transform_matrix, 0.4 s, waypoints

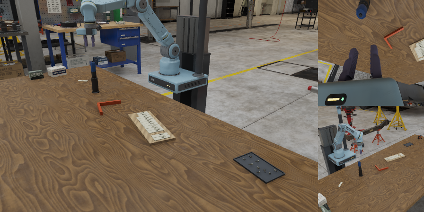R 652 -7 306, 2 2 -100, -73 68 0, 28. Base. Camera 1265 1357 551, -58 -71 -40, -78 63 0
matrix: -0.679 -0.734 0.016 0.652 -0.734 0.679 0.019 -0.007 -0.025 0.001 -1.000 0.306; gripper: 0.028
base: 0.000 0.000 0.000

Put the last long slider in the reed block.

matrix: -0.292 -0.956 0.007 0.628 -0.956 0.292 0.024 -0.100 -0.025 0.000 -1.000 0.297
